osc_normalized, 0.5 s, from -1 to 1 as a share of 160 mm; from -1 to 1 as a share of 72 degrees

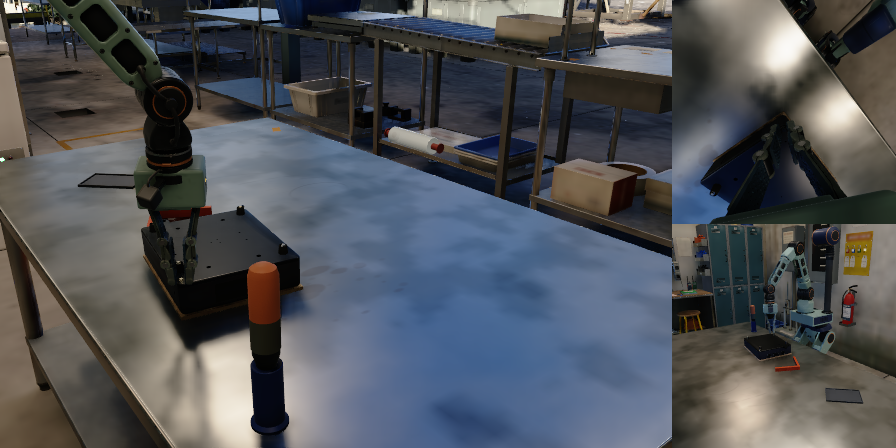R 411 83 87, 3 12 -99, -88 48 3, 13. Base. Camera 83 -780 532, 54 75 -38, 81 -59 -1

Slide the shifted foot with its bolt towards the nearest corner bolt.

[-0.005, 0.003, 0.096, 0.000, 0.000, 0.000, 0.60, 0.000, 0.000, 0.000]
